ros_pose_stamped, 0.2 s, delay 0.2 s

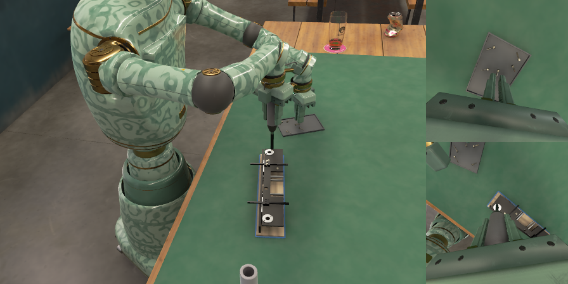R 465 -60 164, 0 0 -100, 86 -50 0, 33. L 528 141 30, 0 0 -100, -61 79 0, 9. Base. Camera 616 -1026 856, -26 74 -62, 96 27 -9
right_pose: {position: {x: 0.4652, y: -0.0596, z: 0.1642}, orientation: {x: -0.867, y: -0.499, z: 0.000, w: 0.001}}
right_gripper: {position: 0.0325}
left_pose: {position: {x: 0.5276, y: 0.1407, z: 0.0303}, orientation: {x: 0.321, y: -0.947, z: 0.000, w: 0.001}}
left_gripper: {position: 0.0086}
base: {forward: 0.0000, left: 0.0000, turn_left: 0.000}

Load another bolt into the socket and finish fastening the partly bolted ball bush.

right_pose: {position: {x: 0.4646, y: -0.0595, z: 0.1599}, orientation: {x: -0.867, y: -0.499, z: 0.001, w: 0.000}}
right_gripper: {position: 0.0009}
left_pose: {position: {x: 0.5278, y: 0.1406, z: 0.0302}, orientation: {x: 0.321, y: -0.947, z: 0.000, w: 0.001}}
left_gripper: {position: 0.0093}
